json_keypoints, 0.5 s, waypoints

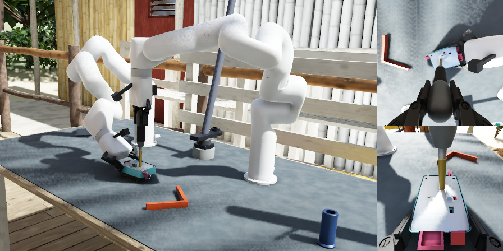R 392 -45 42, -3 87 -50, 100 3 0, 85. L 393 18 233, 1 0 -100, -26 -97 -1, 35. Camera 1287 1016 518, -74 -64 -22, -66 75 4
{"right": {"points": [395.5, -148.9, 101.6, 339.6, -46.5, 42.1, 444.8, -43.3, 41.8]}, "left": {"points": [392.6, 17.6, 352.7, 386.1, -8.5, 232.5, 400.5, 44.9, 232.9]}}

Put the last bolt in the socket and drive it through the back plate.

{"right": {"points": [395.5, -149.3, 101.4, 338.1, -46.7, 41.8, 447.1, -43.9, 41.5]}, "left": {"points": [393.4, 16.8, 379.5, 390.6, 8.8, 259.4, 395.8, 28.5, 259.7]}}
